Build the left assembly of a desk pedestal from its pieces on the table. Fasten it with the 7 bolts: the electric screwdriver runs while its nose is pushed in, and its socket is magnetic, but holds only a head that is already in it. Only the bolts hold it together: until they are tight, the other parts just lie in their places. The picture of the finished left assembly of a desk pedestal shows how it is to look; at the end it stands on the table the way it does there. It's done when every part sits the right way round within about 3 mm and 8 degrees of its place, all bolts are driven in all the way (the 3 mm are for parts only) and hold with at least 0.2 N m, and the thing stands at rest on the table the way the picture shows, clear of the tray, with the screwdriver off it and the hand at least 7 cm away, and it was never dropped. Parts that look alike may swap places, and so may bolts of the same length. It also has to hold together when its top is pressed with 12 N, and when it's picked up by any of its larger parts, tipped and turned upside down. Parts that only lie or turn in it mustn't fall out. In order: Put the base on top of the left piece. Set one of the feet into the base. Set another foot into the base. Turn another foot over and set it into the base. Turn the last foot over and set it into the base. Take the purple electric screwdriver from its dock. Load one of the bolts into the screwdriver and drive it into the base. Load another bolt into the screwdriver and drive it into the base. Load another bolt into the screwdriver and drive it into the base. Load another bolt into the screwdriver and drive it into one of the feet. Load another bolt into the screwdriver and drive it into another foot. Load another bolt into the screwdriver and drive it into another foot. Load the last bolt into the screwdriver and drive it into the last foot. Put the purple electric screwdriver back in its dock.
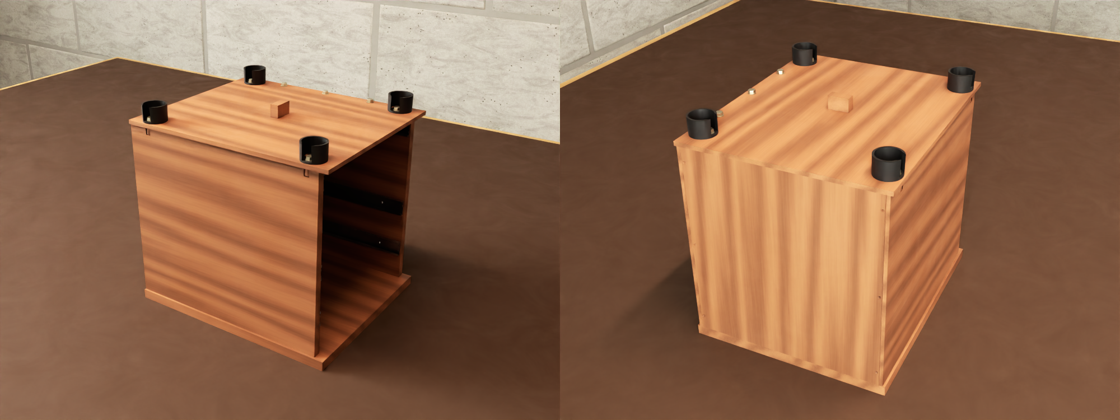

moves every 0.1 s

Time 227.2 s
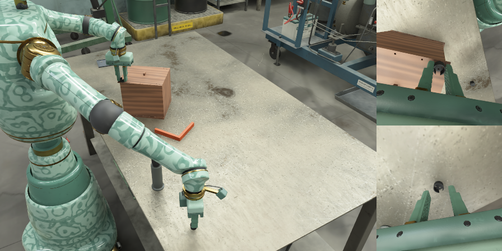C537 R501731429499600501508501400036e443634439 L422693594500600501401500516021e377649650

R499512502 L499500500500500500514
R500513501 L499500500500500500511
R500513501
R500512500 L500499500
R500509500500500500464 L500495499
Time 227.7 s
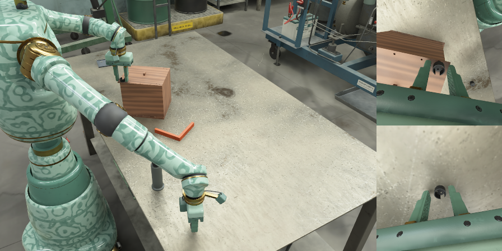C537 R501738430499600501510501400036e445640442 L422693594500600501401500516032e377649650

L499488499
L499480499
L499473500
L500473500
L500478500
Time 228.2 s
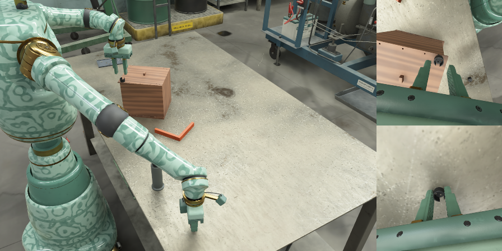C537 R501739430499600501510501400022e445641443 L422683594501600501401500516032e380640652

L500486499
L499493500
L499498500
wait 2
L500500500
hold
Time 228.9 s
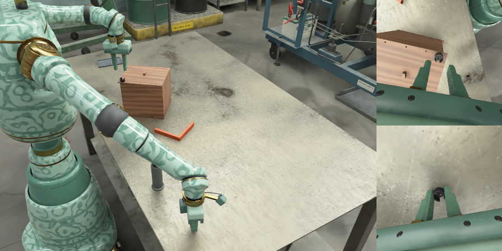C537 R501739430499600501510501400022e445641443 L422679594500600501401500516032e381636652

hold
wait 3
R499499500 L499500500500500500503
R498492499500498499500 L495500500500502500500
R498482499500496499500 L490500499500506500500e497505502
R498475505500486500500 L484502498500511500500
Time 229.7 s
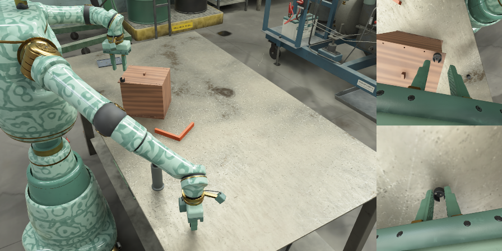C537 R501736429500600500512500401022e444637440 L420679594500600501402500519035e380637652

R497473514500474501500 L480504497500514500500
R497473523500466500500 L476506496500517500500
R496474528500463500500 L473508496500519500500
R495474530500463500500 L474510497501518501500
R496475531500463501500 L478511497501515501500
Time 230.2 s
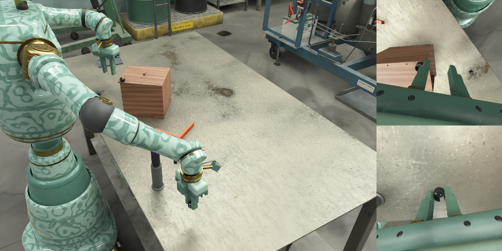C537 R499722441500600500564500423022e439628432 L408683592500600501412500547035e375642655

R497475531500462501500 L484510498500512501500e492514500
R497475531501462501500 L489507498500509500500
R497475531501463500500 L494504499
R497476531500463500500e501492501 L498501499500501500500
R497476532500462500500
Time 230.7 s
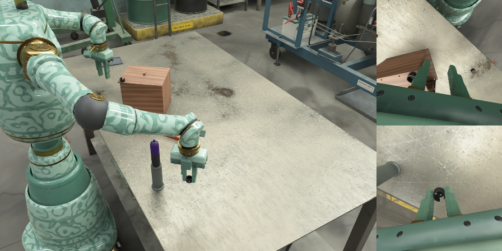C537 R498710456500600500598500481022e437624430 L403686591500600501419500559035e373646654

R497476533500462500500
R496479532500463501500
R496481533500463501500
R495486535500463500500
R495490538500463500500
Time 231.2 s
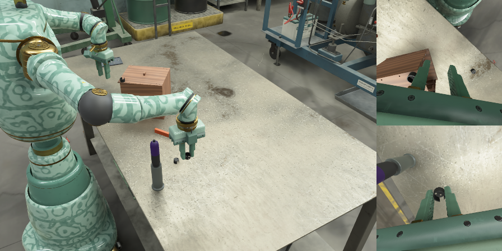C537 R496699474500600499588500547022e440622433 L403686591500600501419499558035e372646654

R494494539500462500500e514498514
R495496539500462500500
R496495539501463500500
R496493538501463501500
R496490538500463500500 L499500500
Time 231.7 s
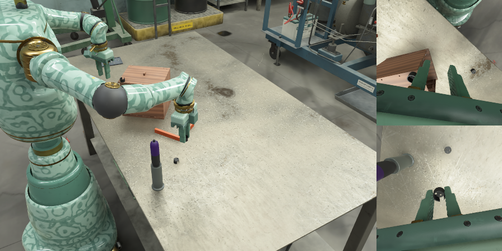C537 R494696494500600500538501592022e447622442 L403686591500600501419499558035e373646654

R496488537500463500500
R495485538500462500500e514495521
R495484538501462500500
R495484538501463500500
R495485537500463500500
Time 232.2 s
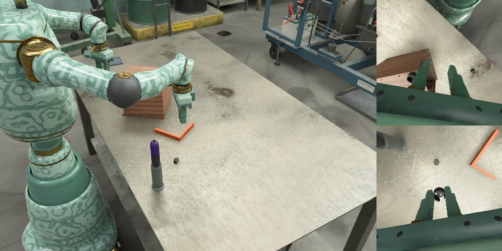C537 R491689514500600500472500596022e455621453 L403686591500600501419499558035e373646654

R495485537500463500500
R495485538500463500500
R496485536500464500500
R496485533500466500500e509495526
R497488525501473500500
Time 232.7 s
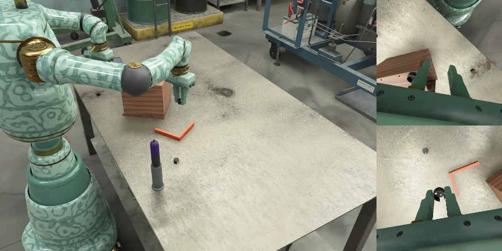C537 R489682532500600499419501559022e460620467 L403686591500600501419499558035e373646654

R498491517501481500500
R498495509500489500500
hold
hold
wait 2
B500501500
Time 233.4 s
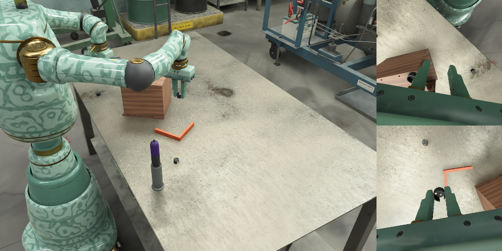C537 R489679537500600500409500543022e461620470 L403686591500600501419500558035e373646654

B500507500
B500517500
B500529500
B500540501
B500549501
